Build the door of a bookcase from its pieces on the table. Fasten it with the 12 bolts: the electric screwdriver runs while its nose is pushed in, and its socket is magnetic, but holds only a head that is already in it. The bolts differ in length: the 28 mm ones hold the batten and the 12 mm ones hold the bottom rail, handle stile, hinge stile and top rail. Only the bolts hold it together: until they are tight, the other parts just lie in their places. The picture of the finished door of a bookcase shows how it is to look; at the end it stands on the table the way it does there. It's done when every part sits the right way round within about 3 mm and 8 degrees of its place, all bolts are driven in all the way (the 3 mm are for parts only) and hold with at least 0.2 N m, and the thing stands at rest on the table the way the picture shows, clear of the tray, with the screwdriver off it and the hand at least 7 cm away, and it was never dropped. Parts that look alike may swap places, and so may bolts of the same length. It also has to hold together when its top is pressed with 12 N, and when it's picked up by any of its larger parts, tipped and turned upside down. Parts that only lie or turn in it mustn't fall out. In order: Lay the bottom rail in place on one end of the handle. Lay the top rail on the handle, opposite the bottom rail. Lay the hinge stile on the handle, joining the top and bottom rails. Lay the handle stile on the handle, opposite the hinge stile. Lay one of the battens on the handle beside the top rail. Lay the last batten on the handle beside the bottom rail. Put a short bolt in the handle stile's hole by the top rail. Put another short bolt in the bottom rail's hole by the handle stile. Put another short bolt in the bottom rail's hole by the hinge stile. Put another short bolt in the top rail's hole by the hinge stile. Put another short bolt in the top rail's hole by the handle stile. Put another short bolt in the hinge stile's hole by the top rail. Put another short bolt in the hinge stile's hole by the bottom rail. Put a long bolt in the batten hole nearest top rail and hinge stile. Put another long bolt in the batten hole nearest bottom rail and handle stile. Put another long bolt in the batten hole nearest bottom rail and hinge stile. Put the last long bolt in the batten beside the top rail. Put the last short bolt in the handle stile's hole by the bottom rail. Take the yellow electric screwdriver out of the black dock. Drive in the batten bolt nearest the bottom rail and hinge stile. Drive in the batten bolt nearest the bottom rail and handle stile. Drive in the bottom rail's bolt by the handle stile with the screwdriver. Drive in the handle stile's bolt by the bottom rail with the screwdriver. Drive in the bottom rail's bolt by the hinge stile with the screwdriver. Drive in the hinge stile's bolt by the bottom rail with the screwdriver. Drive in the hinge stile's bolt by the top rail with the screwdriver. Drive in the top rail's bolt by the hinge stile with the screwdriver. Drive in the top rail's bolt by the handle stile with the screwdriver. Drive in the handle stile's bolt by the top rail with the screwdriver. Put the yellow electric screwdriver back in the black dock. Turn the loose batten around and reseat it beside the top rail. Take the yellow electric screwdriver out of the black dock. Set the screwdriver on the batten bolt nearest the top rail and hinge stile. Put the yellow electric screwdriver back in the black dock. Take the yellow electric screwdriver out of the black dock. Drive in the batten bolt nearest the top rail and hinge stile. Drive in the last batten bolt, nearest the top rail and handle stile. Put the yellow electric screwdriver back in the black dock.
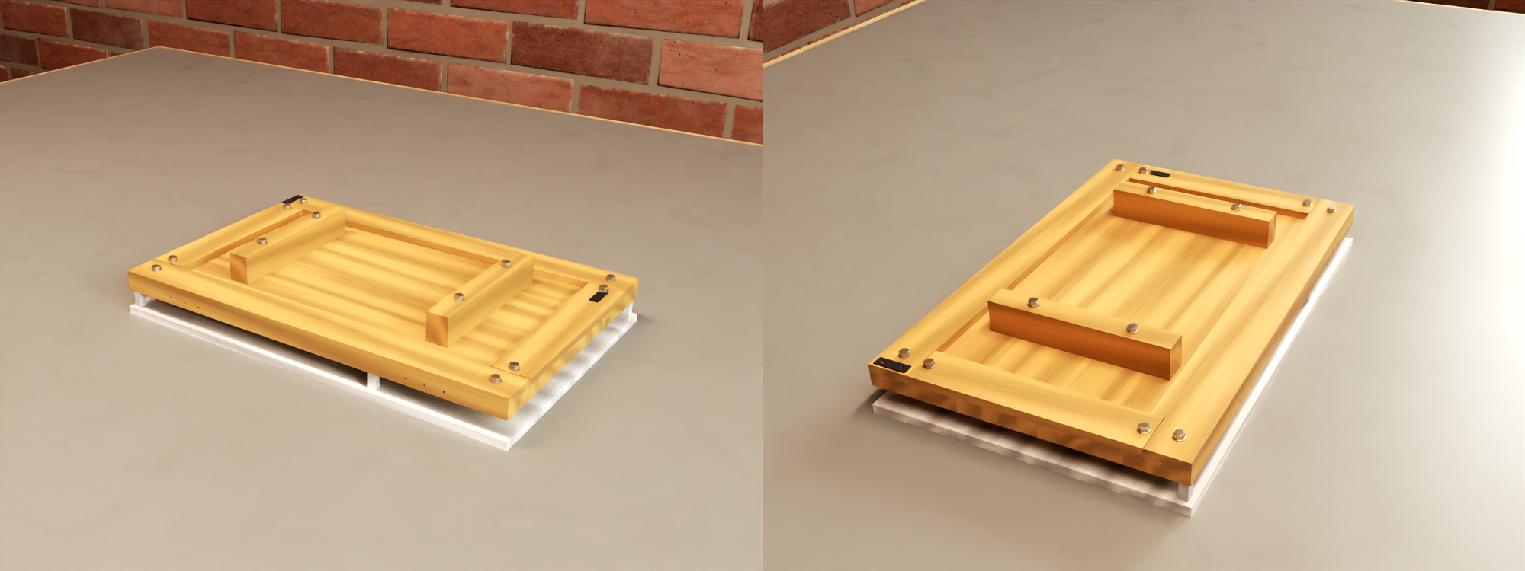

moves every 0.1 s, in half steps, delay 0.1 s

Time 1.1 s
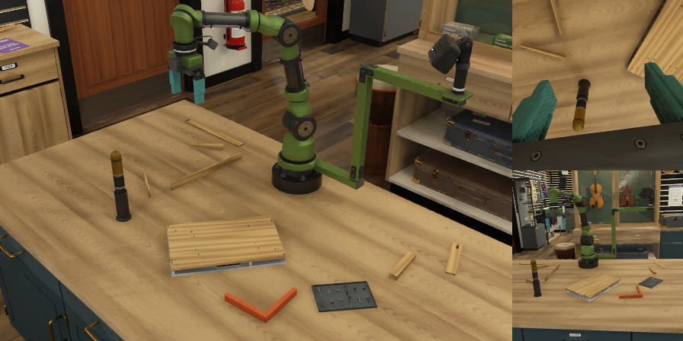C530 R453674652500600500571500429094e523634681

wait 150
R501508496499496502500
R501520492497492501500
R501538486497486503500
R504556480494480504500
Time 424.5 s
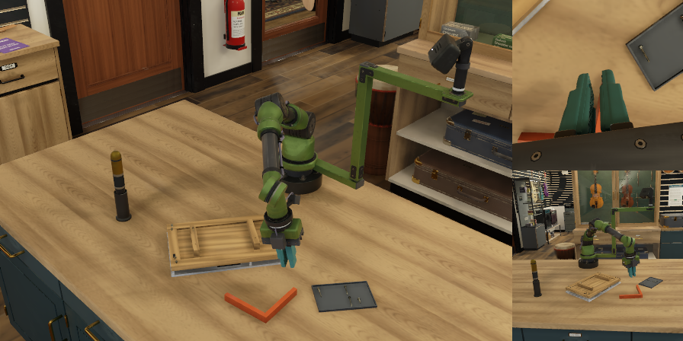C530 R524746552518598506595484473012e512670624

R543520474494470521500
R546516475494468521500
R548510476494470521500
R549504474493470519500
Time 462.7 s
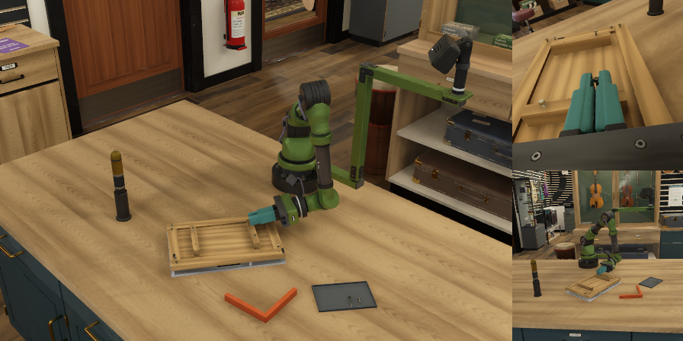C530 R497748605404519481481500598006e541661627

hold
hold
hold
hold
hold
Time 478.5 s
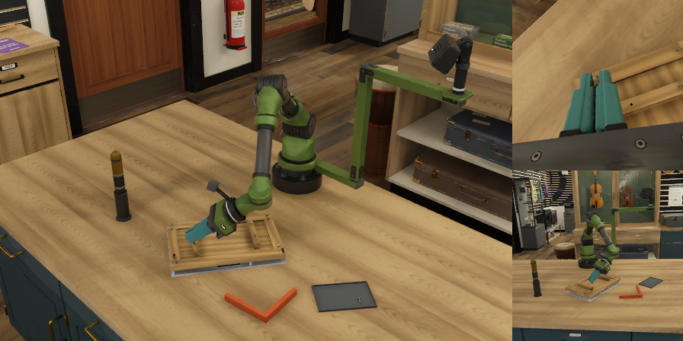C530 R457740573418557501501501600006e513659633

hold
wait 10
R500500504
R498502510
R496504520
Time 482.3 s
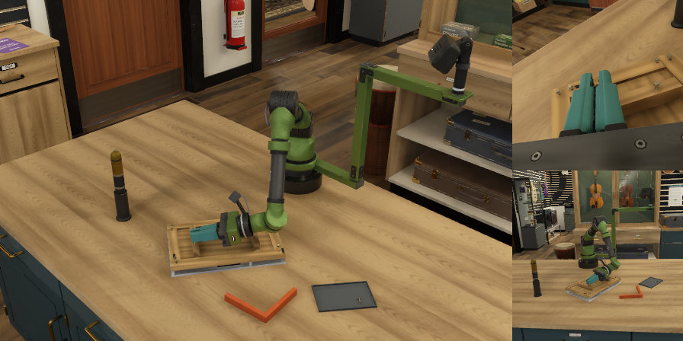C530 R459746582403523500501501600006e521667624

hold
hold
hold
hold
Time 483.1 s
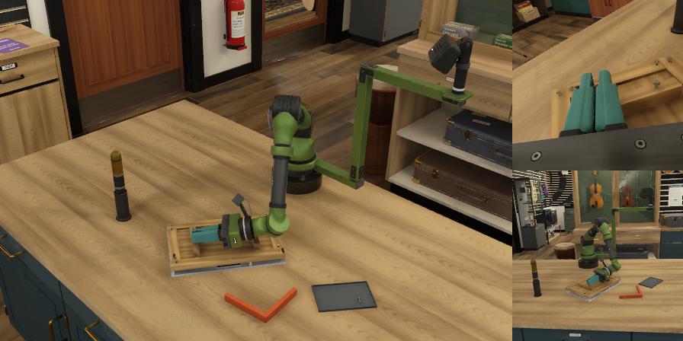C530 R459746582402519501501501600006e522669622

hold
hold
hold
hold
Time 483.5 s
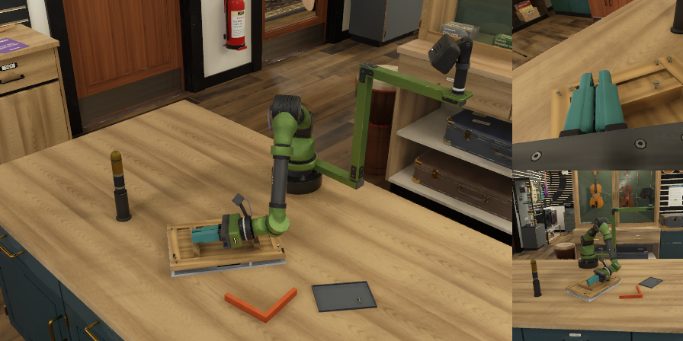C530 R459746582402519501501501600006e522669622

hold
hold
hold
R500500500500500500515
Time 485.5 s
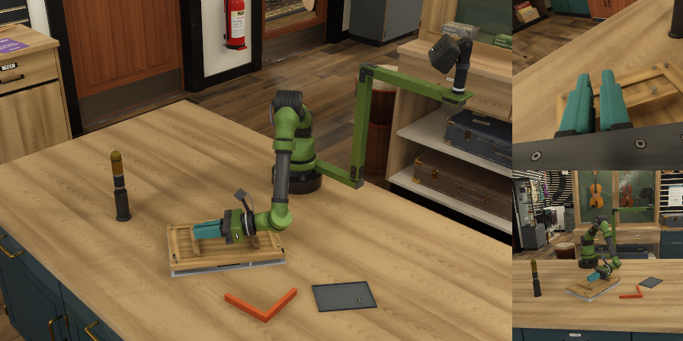C530 R461742582402519502502501600012e524666624

R544500487498516484500
R557504482497522480500
R565508478497524475500
R567510477496526473500
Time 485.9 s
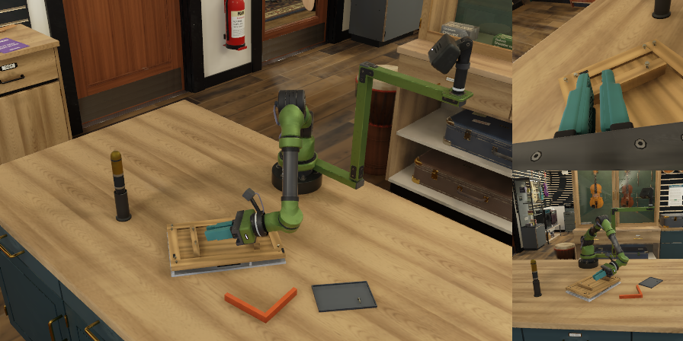C530 R471742578406532514515501599012e526666624

R570510476493526474500
R570510476493526475500
R572510477493526475500e507524483
R574508478491526475500
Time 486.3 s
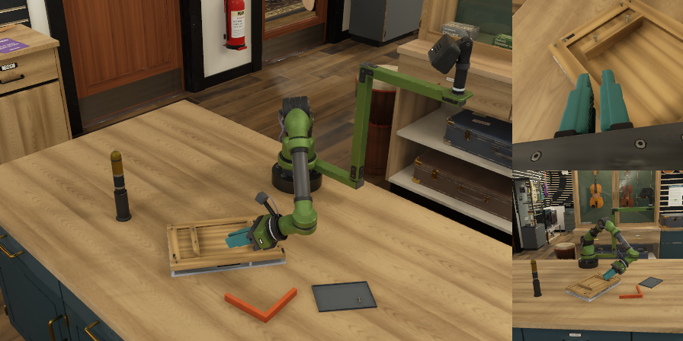C530 R486744573418550529534501594012e529670621

R572508477488528476500
R572508475488526476500
R573508473487526478500
R573508473486526477500
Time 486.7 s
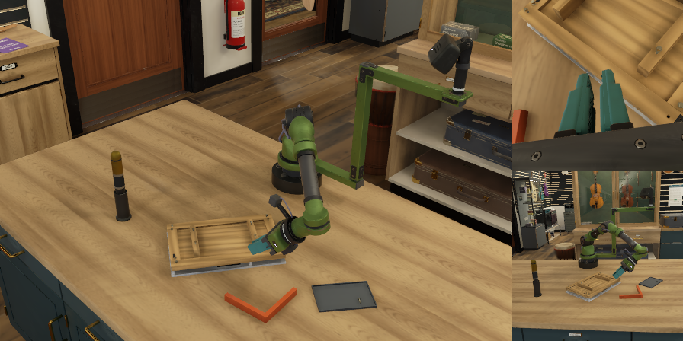C530 R502745568436566539553501585012e531676617

R571508473483526478500
R571506473482526480500
R574508471482526480500
R572508471482526480500
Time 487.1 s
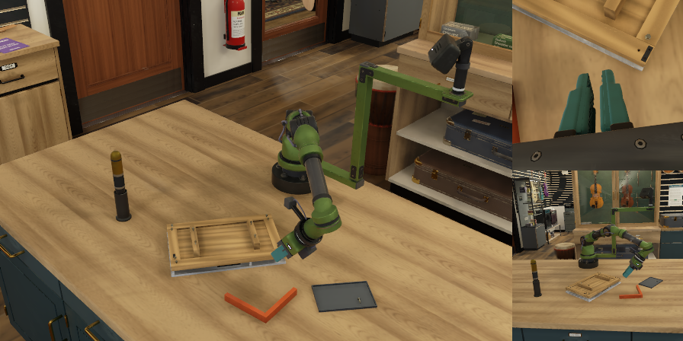C530 R518747562456580541568501573012e534682614

R573506469481526482500
R573506469479528483500
R571506468478528485500
R571506468478526485500
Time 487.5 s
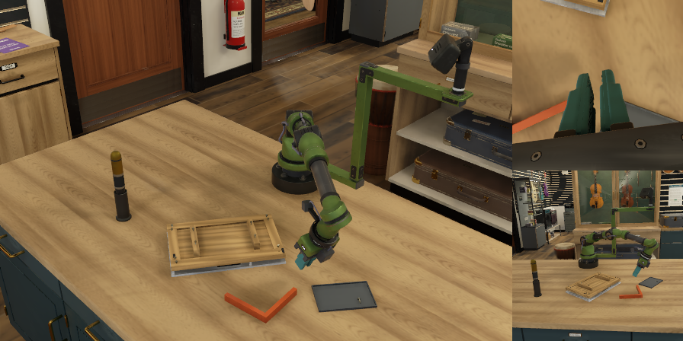C530 R534748555475590535582501557012e537688612

R572506466475526486500
R571506464475526488500
R571504464475526488500
R572506466477526488500e504496501
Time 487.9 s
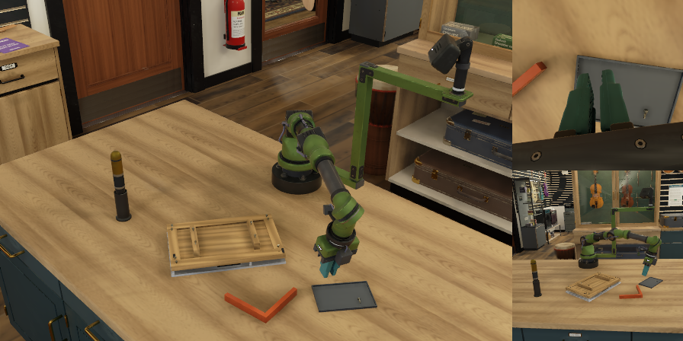C530 R550750548490597522592501540012e540690612

R569506467476526490500
R562508469477524493500
R551510475479520494500
R536518484484514496500
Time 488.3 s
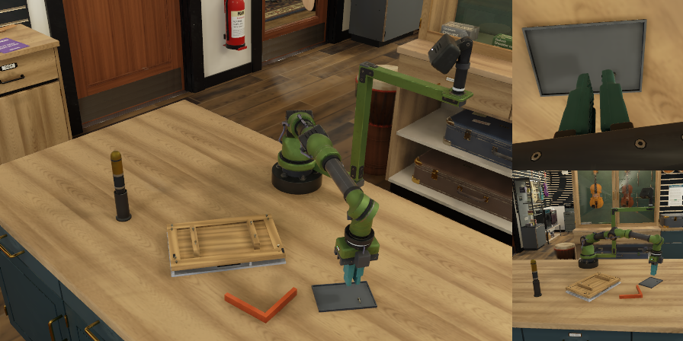C530 R564751541498600506597500522012e542689612

R520520493490508498500
R512518498
R503508499498502499500
R500502500
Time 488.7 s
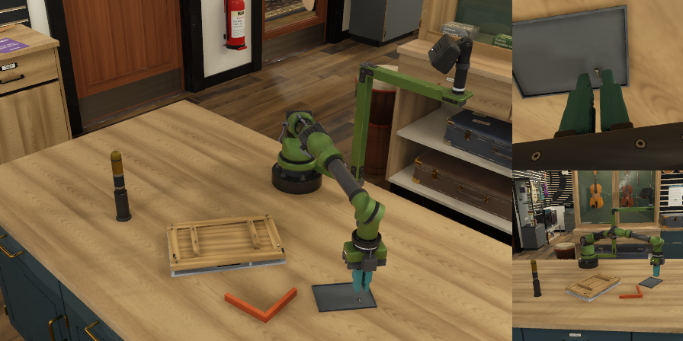C530 R568755540500600500599500517012e542687612

hold
hold
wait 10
R500502500
R499510502
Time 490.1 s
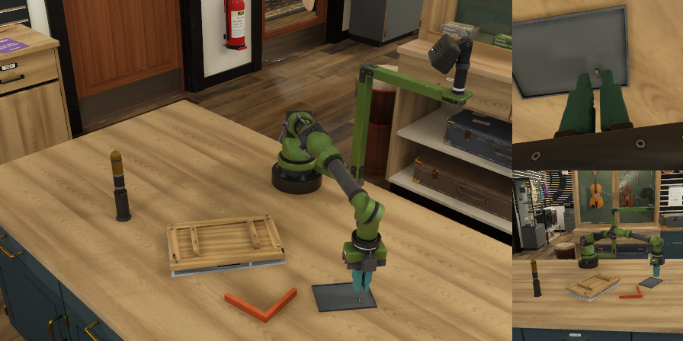C530 R568755540500600500599500517012e541687612

R498518506
R497526507
R499530508
R500528506
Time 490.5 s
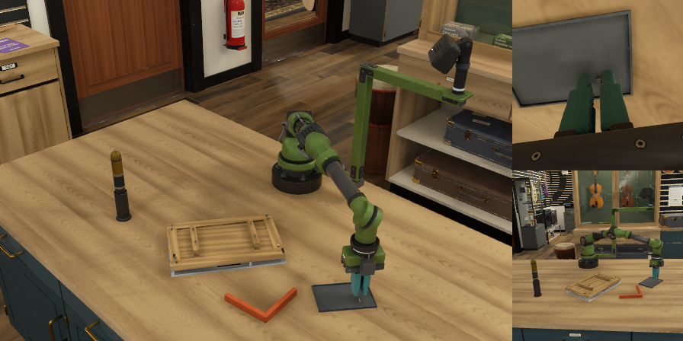C530 R567759541500600500599500517012e540687612

R499522502
R498516499
R498510499
R500504500
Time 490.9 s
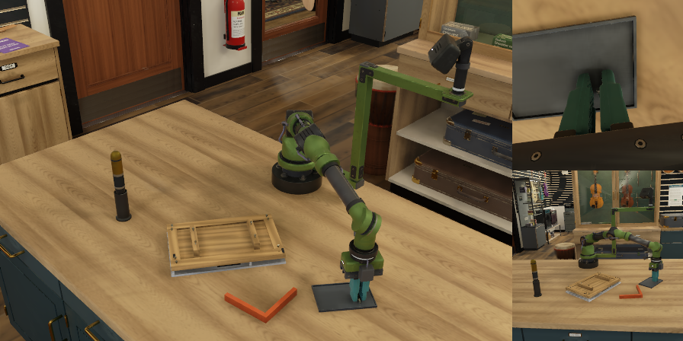C530 R567764542500600500599500517012e539688612

hold
R500500500500500500488
hold
hold
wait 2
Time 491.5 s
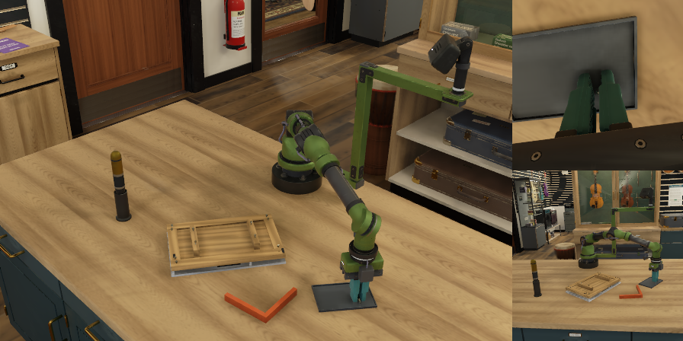C530 R567764542500600500599500517007e539688612

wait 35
R500498500
R500496500
R500490500
R500484500500498500500
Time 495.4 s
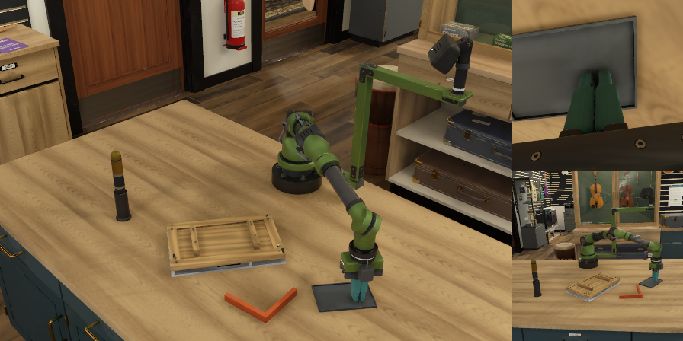C530 R567763542500600500599500517006e539688612

R497480503502496501500
R491478507506492502500
R482480512510486502500
R475486518512480503500
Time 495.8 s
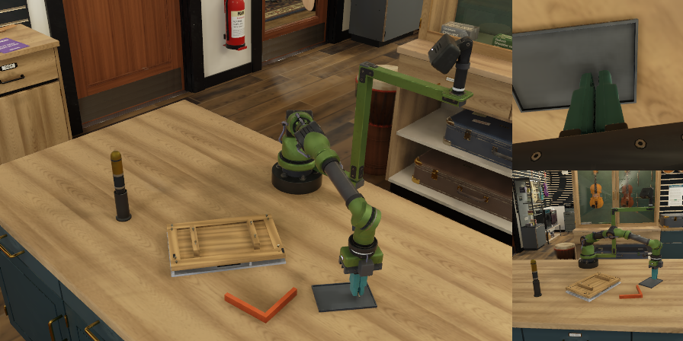C530 R566759543499600502598500521006e539687613

R467490523515476506500
R464490526519472507500
R462490526519470507500
R461494527518468509500
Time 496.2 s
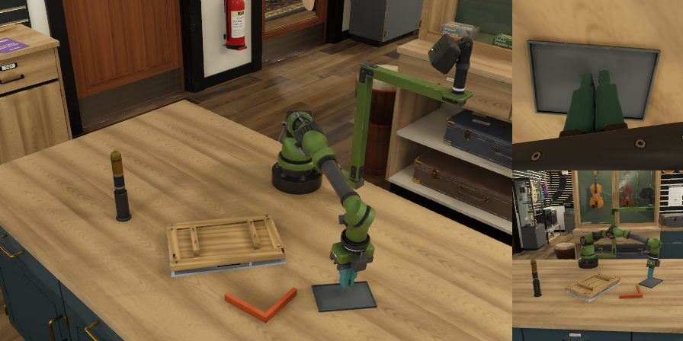C530 R559757548494599513592500540006e538686613

R459494527517468511500
R459492527517470511500
R459490527516470513500
R459492527516470515500e494488504
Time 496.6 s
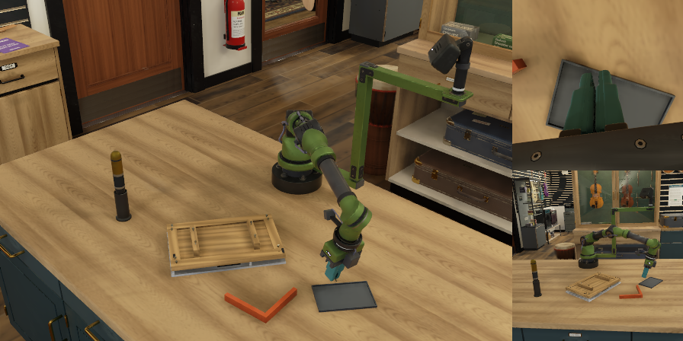C530 R550755553482596523580501560006e538685613

R460492525514468514500
R459492522514468514500
R459490522513470516500
R459490522513470516500
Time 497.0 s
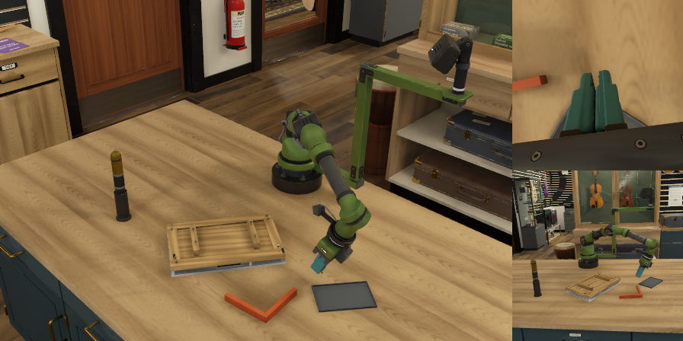C530 R541753559466590527564501577006e537681614

R457490522510470517500
R458490520510470517500
R458490520509470516500
R460490520508468518500
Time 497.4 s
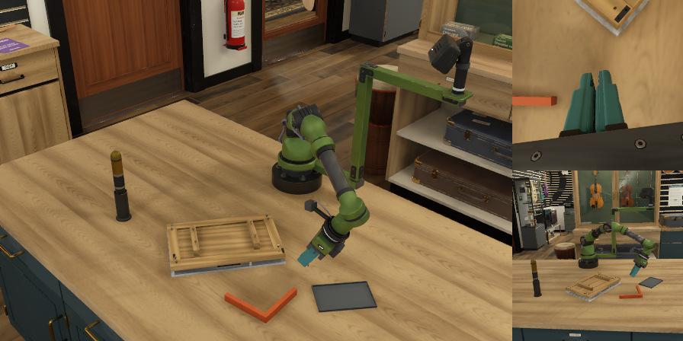C530 R532751563450583524544501590006e537675617

R458490518507468520500
R458490518505470519500
R461490517503470519500
R463490517503472519500
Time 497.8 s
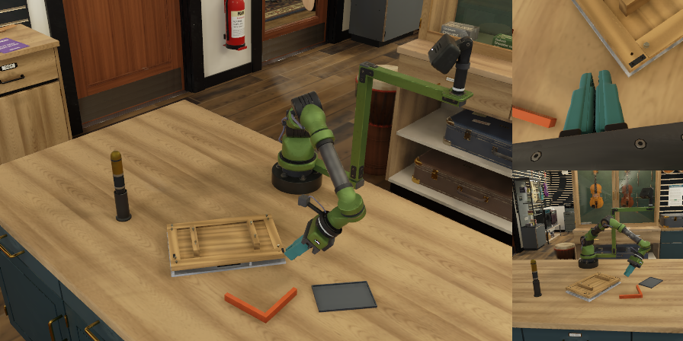C530 R523749567434574514522502597006e536668621

R466490514502474516500
R471492512501478513500
R482494508500486511500
R492498503500494504500
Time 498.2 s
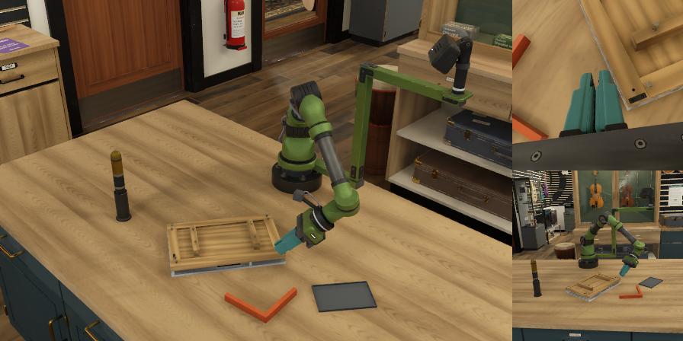C530 R516747570425566502504502600006e535662626

hold
hold
R500500500
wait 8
R499500502
R500502511
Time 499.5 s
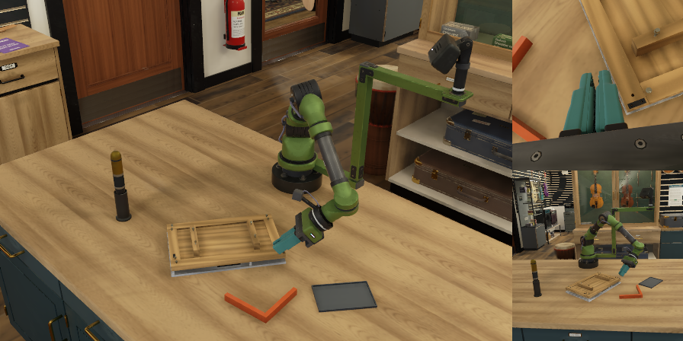C530 R515747570424565501502502600006e535661626

R499504523
R499510534
R501516539e490490509
R501520530
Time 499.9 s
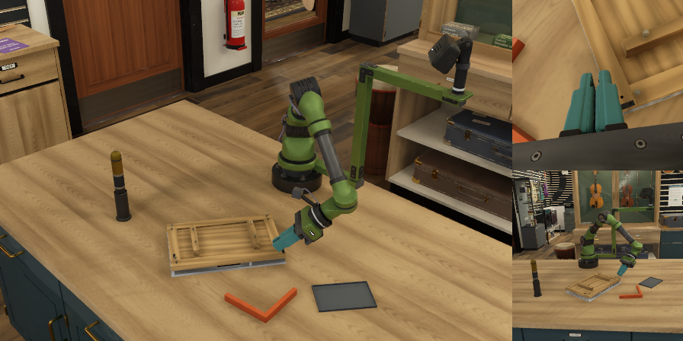C530 R515748575424565501502502600006e535659628

R500520517
R499518508
R501512503
R500506500
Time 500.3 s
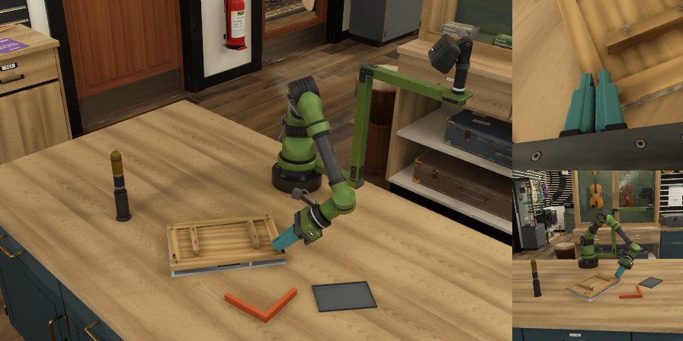C530 R515752580424565501502502600006e534660628

hold
hold
hold
hold
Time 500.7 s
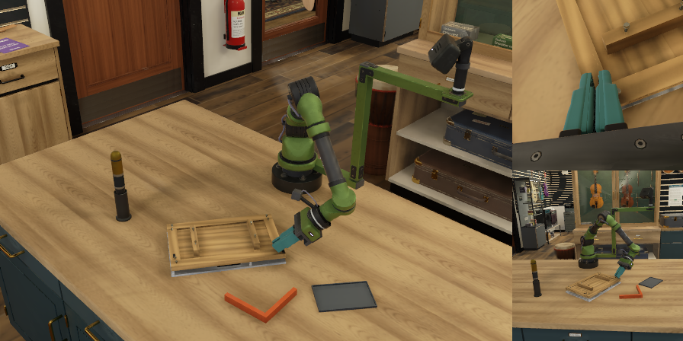C530 R515753580424565501503502600006e534660628

hold
hold
hold
R497502501
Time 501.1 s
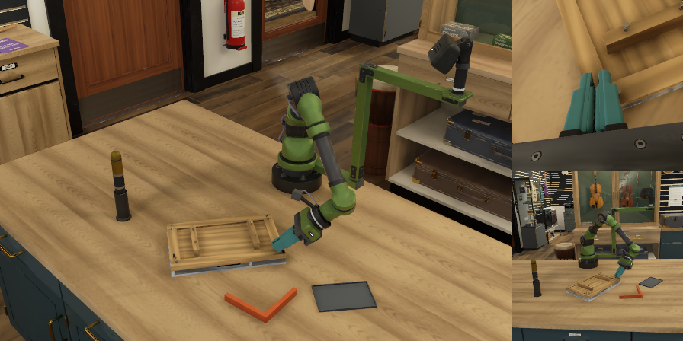C530 R515753580424565501503502600006e534660628

R496502500
hold
R494504500
R496502500
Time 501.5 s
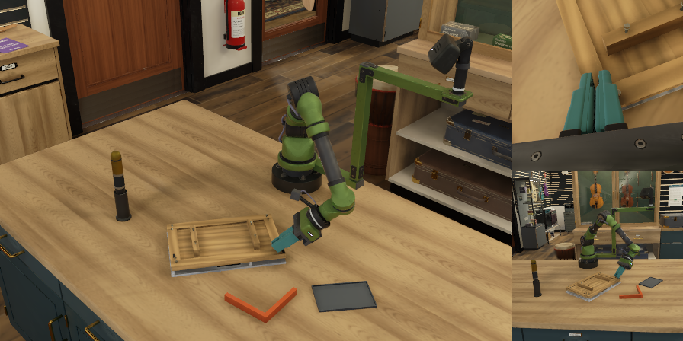C530 R515753580424565501502502600006e533660628

R496502500501500503500
R496502500500500504500
hold
hold
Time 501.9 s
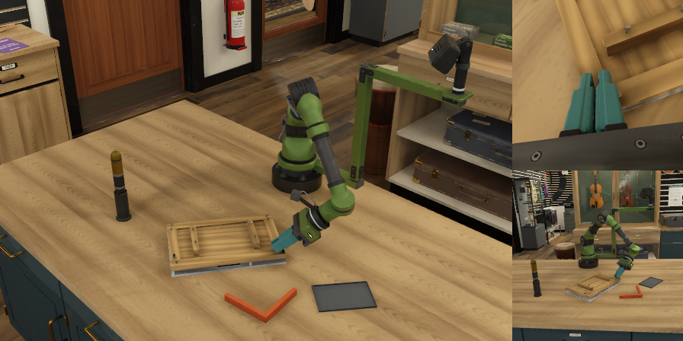C530 R514753580423564501502501600006e534660627

hold
hold
hold
R496502500500500504500
R498500499500500517500
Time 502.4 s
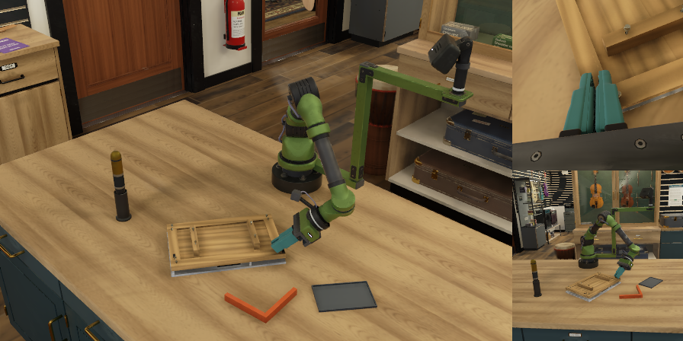C530 R514753580423564501502502600006e534660627

R500500500501500530500
R502500501500500537500
R503500499500500537500
R504500500500500537500
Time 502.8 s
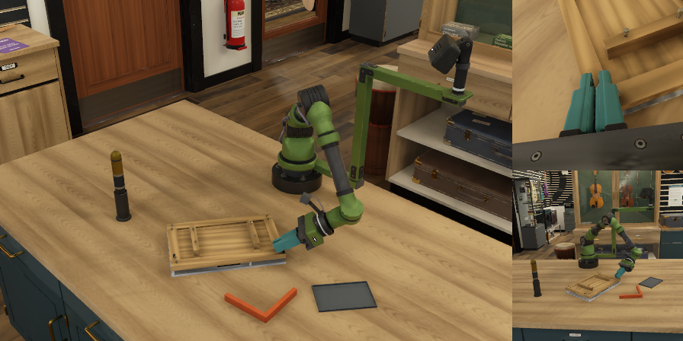C530 R515753580413549501502502600006e542665624

R504500500500500532500e539544479
R504500500499500519500
hold
R500500500
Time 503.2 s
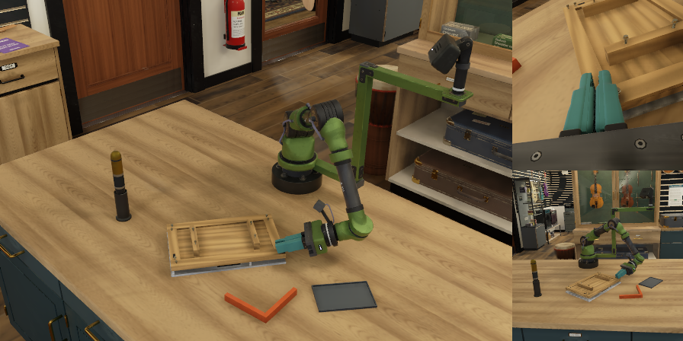C530 R516753580404529501502502600006e550673620

R500500500
hold
hold
hold
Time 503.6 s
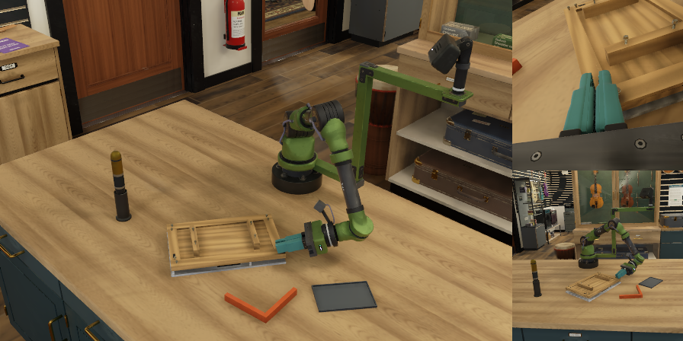C530 R516753580404529501501502600006e550673620

hold
hold
hold
hold
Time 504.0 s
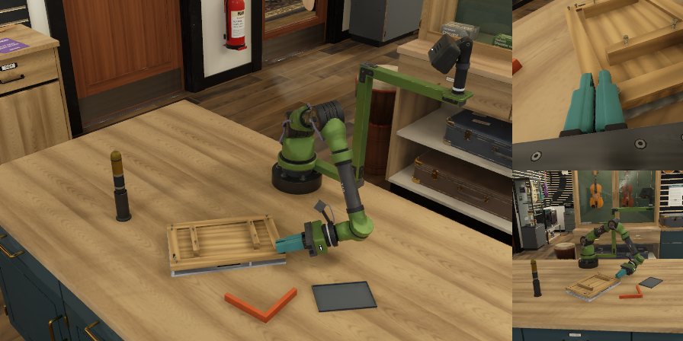C530 R516753580404529501501502600006e550673620

hold
hold
hold
hold
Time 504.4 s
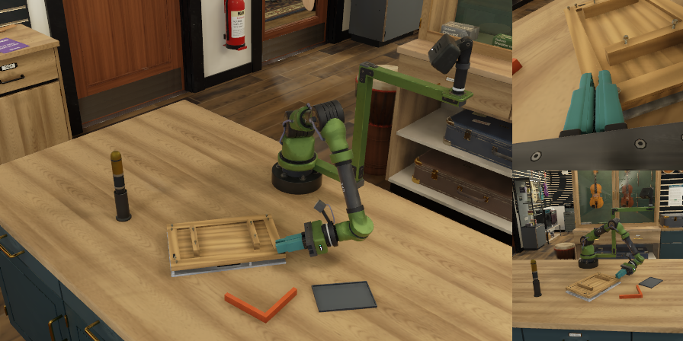C530 R516753580404529501501502600006e550673620

hold
hold
hold
hold
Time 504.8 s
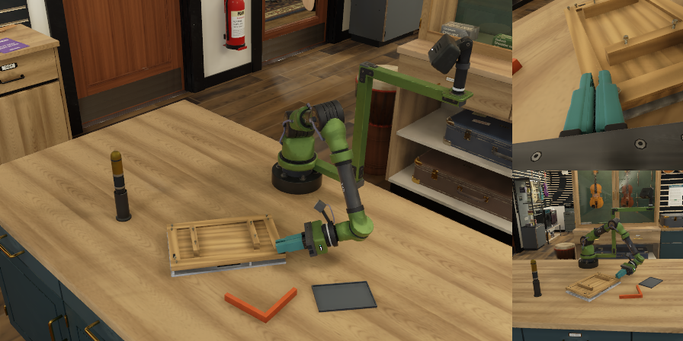C530 R516753580404529501501502600006e550673620

hold
hold
hold
hold
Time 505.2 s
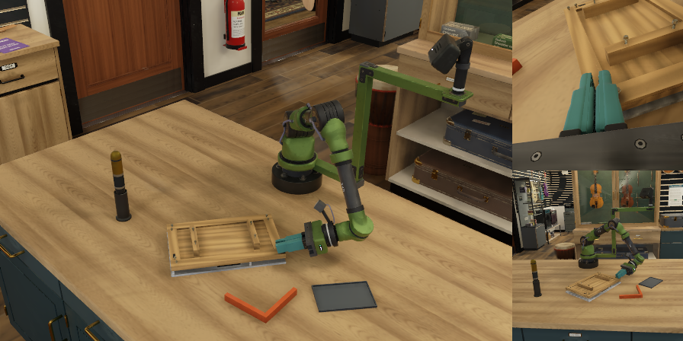C530 R516753580404529501501502600006e550673620

hold
hold
hold
hold
hold
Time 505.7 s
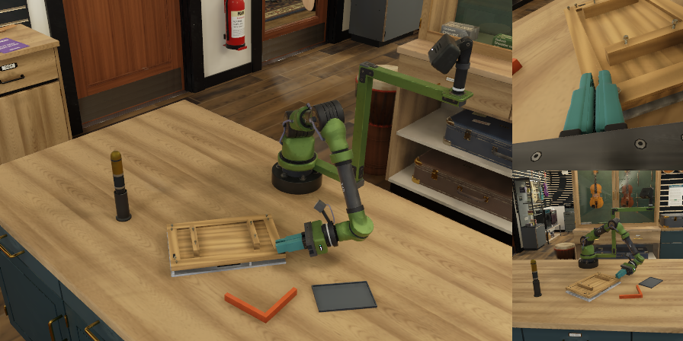C530 R516753580404529501501502600006e550673620

hold
hold
R500500500499500502514
R500500500499500502504
